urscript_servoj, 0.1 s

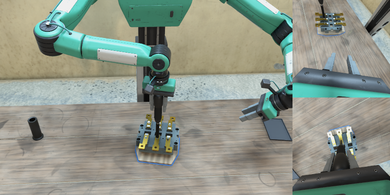R joints 75 21 -93 99 -104 84 -86, 524 -12 243, -2 0 -100, -26 -97 0, 35. L joints 45 51 -54 79 -72 92 -101, 544 315 210, -35 -60 -72, -87 49 1, 36. Torso joints 794. Camera 1298 -93 864, -80 4 -60, 5 100 0
servoj([1.3055, 0.3598, -1.6145, 1.7278, -1.8222, 1.4730, -1.4966]) # right
rq_move(173) # right
servoj([0.7808, 0.8905, -0.9428, 1.3734, -1.2617, 1.5977, -1.7615]) # left
rq_move(172) # left
set_torso([0.794])

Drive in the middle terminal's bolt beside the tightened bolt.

servoj([1.3036, 0.3614, -1.6189, 1.7303, -1.8344, 1.4676, -1.4929]) # right
rq_move(254) # right
